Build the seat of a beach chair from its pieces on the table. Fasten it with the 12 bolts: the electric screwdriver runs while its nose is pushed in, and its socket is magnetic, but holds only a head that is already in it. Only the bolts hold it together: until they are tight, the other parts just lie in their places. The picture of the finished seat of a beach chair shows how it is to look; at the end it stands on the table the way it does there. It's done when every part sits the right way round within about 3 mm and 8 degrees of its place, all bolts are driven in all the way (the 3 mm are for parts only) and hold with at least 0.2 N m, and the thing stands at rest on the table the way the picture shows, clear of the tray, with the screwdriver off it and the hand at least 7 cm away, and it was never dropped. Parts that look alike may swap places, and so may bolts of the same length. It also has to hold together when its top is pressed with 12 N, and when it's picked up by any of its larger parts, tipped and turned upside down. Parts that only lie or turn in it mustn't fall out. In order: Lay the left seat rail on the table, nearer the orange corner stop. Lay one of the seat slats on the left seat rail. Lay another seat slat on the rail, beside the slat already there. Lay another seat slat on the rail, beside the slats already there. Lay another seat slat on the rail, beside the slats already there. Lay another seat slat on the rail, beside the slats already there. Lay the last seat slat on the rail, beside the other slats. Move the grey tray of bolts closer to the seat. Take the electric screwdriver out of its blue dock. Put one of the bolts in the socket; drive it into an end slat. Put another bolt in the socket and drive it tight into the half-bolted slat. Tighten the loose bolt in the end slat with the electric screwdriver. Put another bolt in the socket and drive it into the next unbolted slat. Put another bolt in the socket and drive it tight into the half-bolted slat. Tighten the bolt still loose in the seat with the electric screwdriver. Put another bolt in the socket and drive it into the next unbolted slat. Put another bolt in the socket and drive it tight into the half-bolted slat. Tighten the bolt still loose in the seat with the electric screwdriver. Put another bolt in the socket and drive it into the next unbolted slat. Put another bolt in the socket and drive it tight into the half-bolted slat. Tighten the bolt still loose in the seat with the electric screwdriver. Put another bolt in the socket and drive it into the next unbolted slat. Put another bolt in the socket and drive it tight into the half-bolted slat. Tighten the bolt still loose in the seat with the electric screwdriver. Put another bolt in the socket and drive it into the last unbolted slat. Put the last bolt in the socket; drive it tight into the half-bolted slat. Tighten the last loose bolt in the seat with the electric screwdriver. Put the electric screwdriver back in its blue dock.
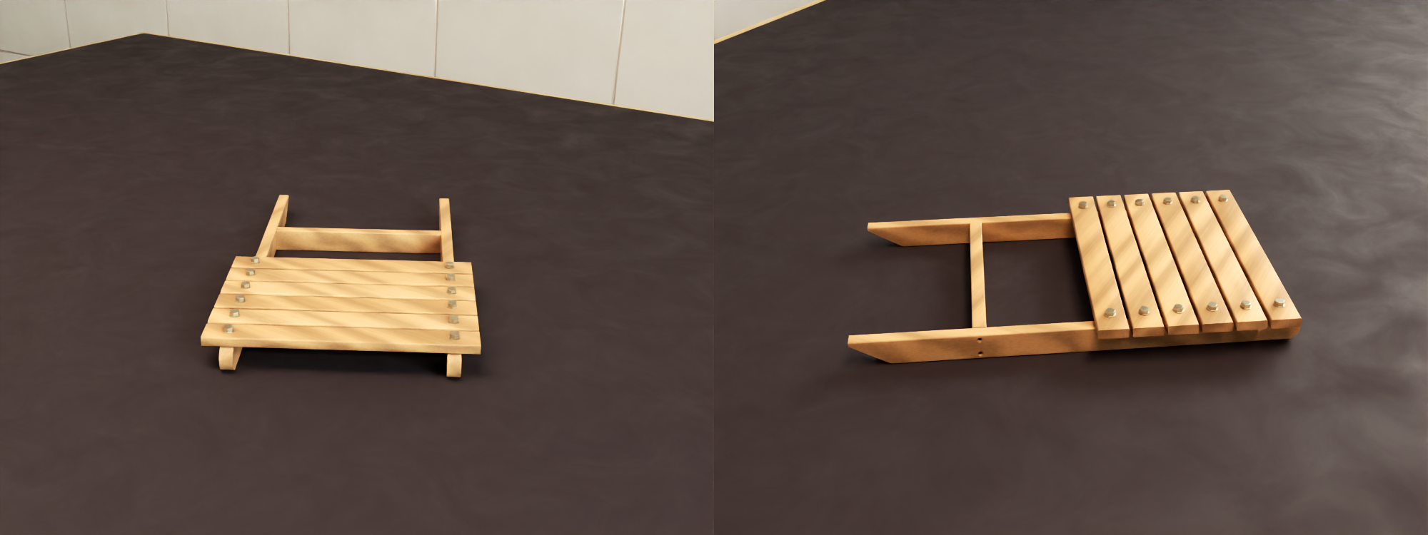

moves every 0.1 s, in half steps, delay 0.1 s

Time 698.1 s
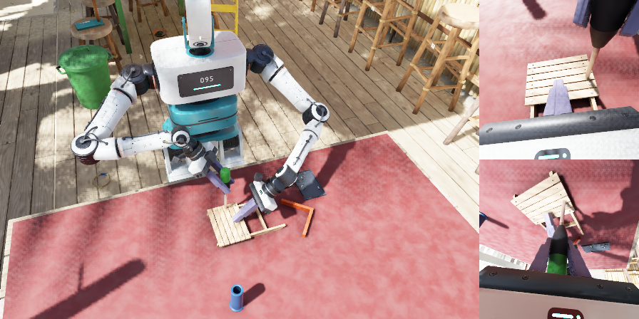C546 R494755465561577480530500595035e378706464 L498785451432569477468501595000e576724532

hold
hold
hold
hold
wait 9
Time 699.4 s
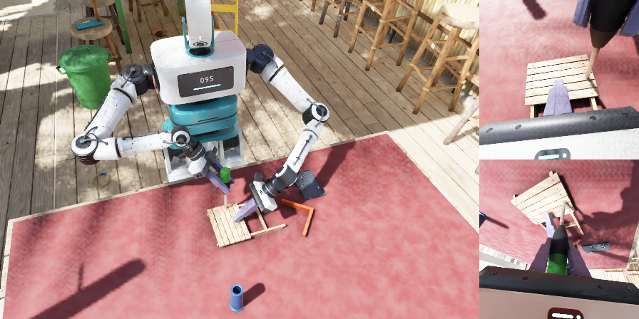C546 R494755465561577480530500595035e378706464 L498785451432569477468501595000e576724532

hold
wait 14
R499498498
R499492498
R502478499
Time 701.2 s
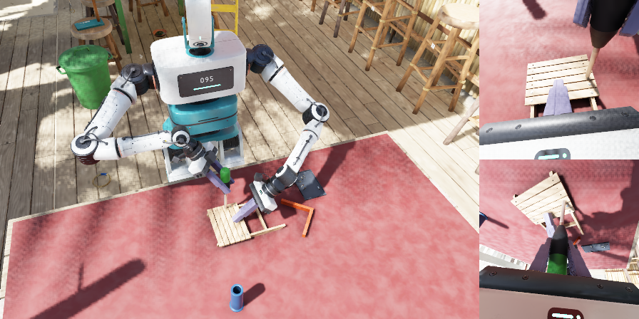C546 R494754465561577481530500595035e378706464 L498785451432569477468501595000e576724532

R502458499
R500448496501504502500
R498442488501510502500 L503518505
R497442479502522504500 L503512505
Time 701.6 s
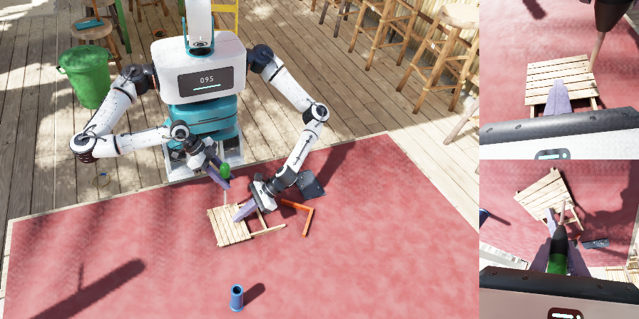C546 R494747465561577480532500595035e379702463 L498785451432569477468501595000e576724532

R494446469502532504500 L502500504
R492450465502540504500e536466482 L505484504500504496500
R491452464501544502500 L507464505494508494500
R491454464497544499500 L524462514485520485500
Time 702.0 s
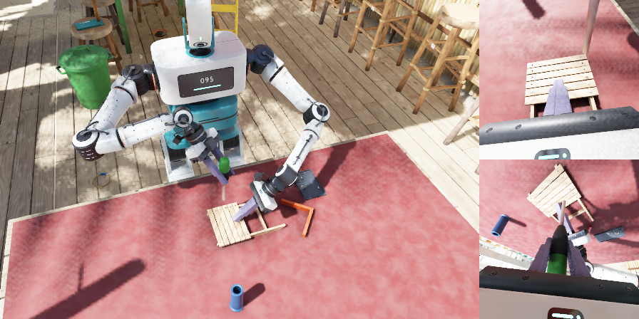C546 R493735459553579469552499585035e385695459 L498784451433571478469501595000e577723532

R492456465496542497500 L542476527473536476500
R493464472496534497500 L557490537465550469500
R497472481496524497500 L568500545462562464514
R497484490499512498500 L574506548461568462506
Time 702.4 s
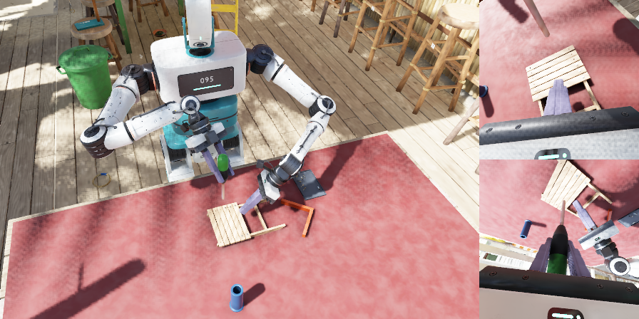C546 R491726451541578453576500565035e394690457 L506778457441578480496522597000e583717535

R498492496500504500500 L576506547464572463507e530468529
Re500492500 L576504547468574463500
L576504547471576464500
L574506548474578466500
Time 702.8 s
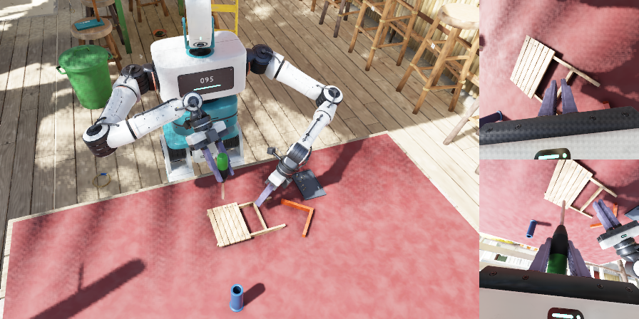C546 R491724450539577450579499561035e395688457 L523779467456588485554540574014e589710542

L574506548479580466504
L576504547482582467500
L577504549485582469500
L577504549489582472500
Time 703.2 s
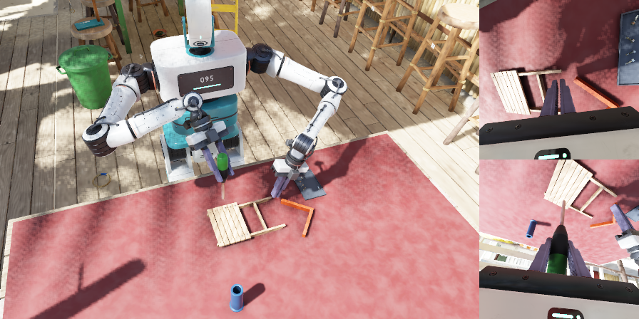C546 R491724450539577450579500561035e395688457 L539780478472596490593529521006e593704550

L576502547493584472503
L573504546496582472500
L570508544500576475500
L555516534501560481500
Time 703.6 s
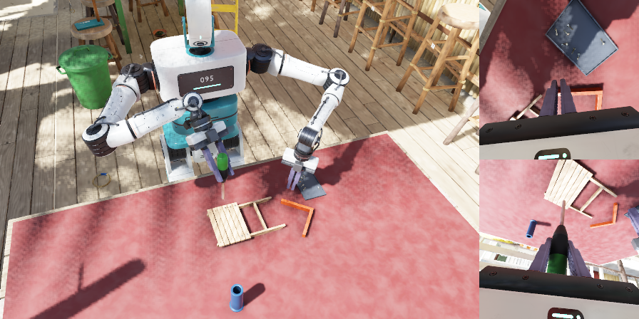C546 R491724450539577450579500561035e395688457 L555781490489599496591508460007e596700557

L535526522502540487500
L517530514503522494500
L507524505
L501516502
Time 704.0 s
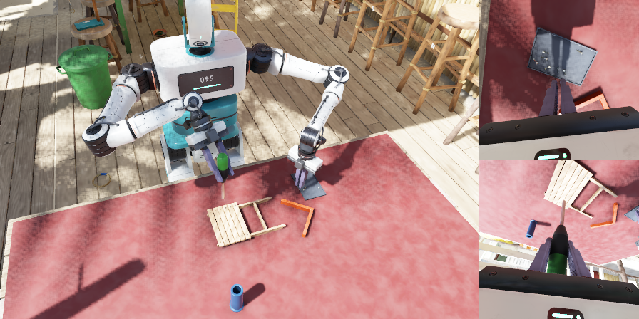C546 R491724450539577450579500561035e395688457 L564786495499600500573501432007e597700560

hold
hold
hold
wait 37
L504500503500502500500
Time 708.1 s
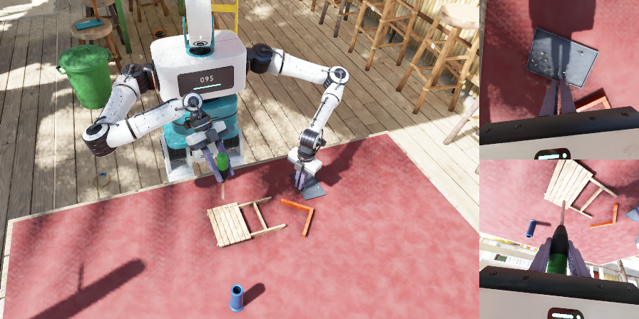C546 R491724450539577450579500561035e395688457 L564788495499600500573501432007e597701560

L508502507
L515504515499502498500
L521506522499504498500
L526508527500506500500
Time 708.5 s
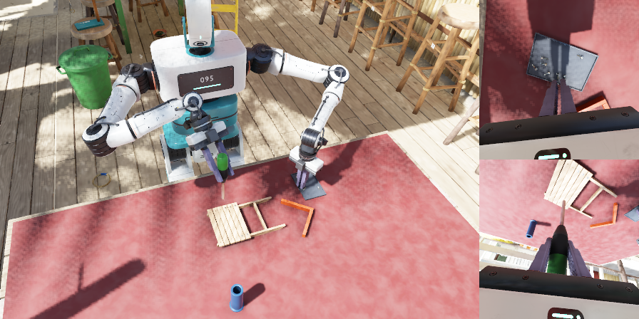C546 R491724450539577450579500561035e395688457 L567788498500600500572500430007e597700562

L522510524
L516512516498504501500
L509514509
L502512504
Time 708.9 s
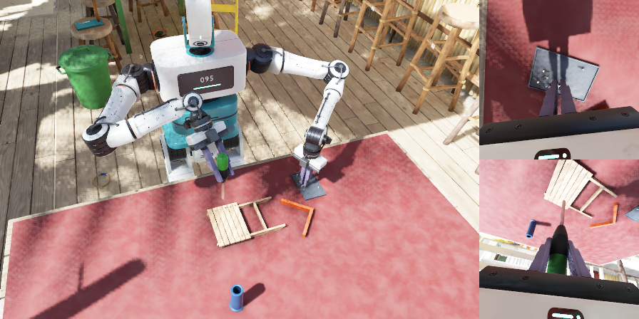C546 R491724450539577450579500561035e395688457 L571791502499600499569500428007e598699568

L500510500
L500506500
L500504500
hold
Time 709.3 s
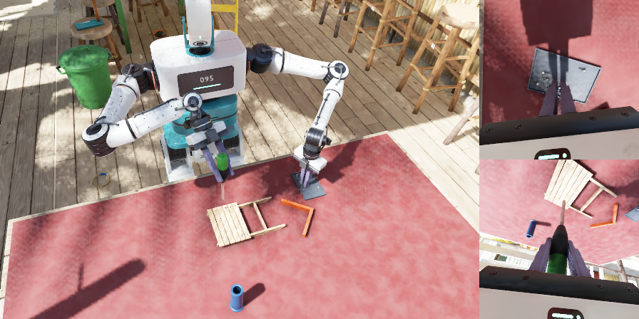C546 R491724450539577450579500561035e395688457 L571792502499600499569500428007e598699568

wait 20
L500504500500500500503
L500504500500500500503
L500504500500500500503
L500504500500500500503
L500504500500500500496
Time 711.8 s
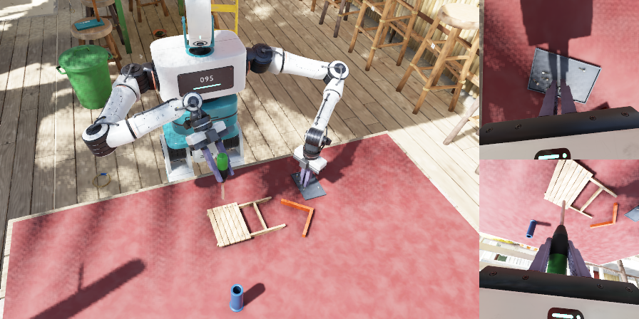C546 R491724450539577450579500561035e395688457 L571792502500600499569500428010e598699568

hold
hold
L502502499
L502498499500498500497
L502492499500492500500
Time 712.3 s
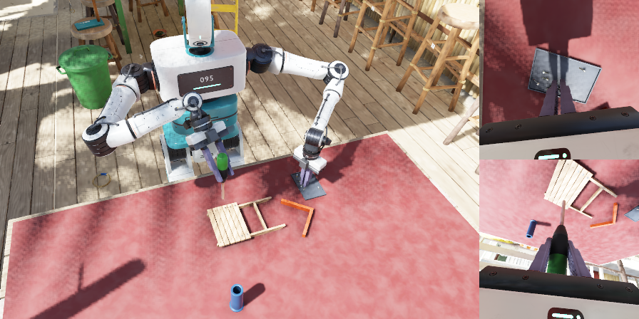C546 R491724450539577450579500561035e395688457 L571792502500600499569500428006e598699568

L500486500500482500500
L501488502500466500500
L503492501500448500500
L504498503500436500500
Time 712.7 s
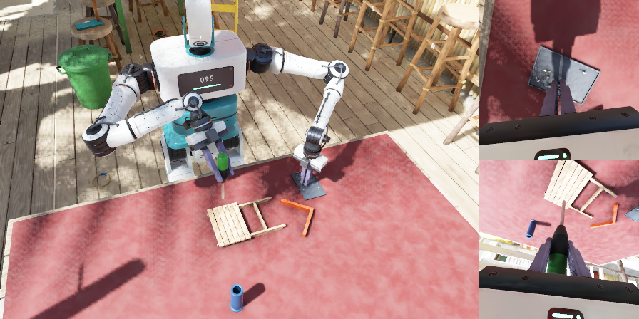C546 R491724450539577450579500561035e395688457 L571790502500600499579500439006e598699568

L504498503500430500500
L504500503500428500500
L502500504500428500500
L504500503500428500500
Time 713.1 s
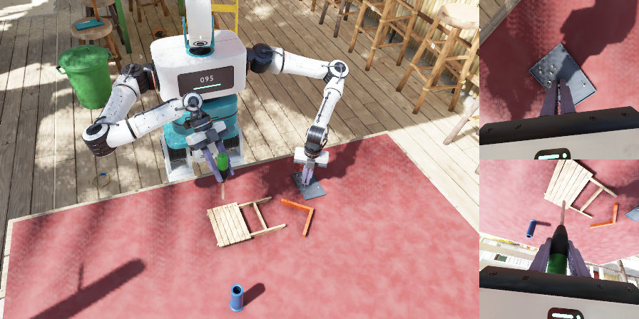C546 R491724450539577450579500561035e395688457 L572790503500600499599500486006e598699569

L504500503500428500500e501496502
L504502503500428500500
L504502503500430500500
L504504503500442500500
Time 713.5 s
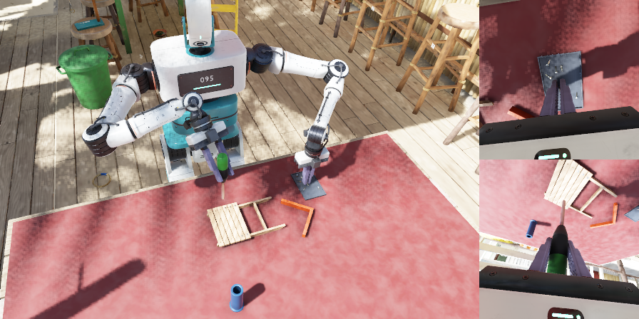C546 R491724450539577450579500561035e395688457 L572790503500600500591500541006e598699570

L501508502500458500500
L500510500500476500500
L500508500500490500500
L500506500
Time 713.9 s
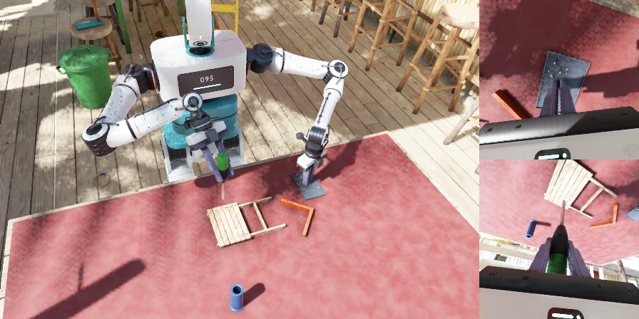C546 R491724450539577450579500561035e395688457 L573791503500600500573500568006e597700570

L500504500500500500505
hold
hold
hold
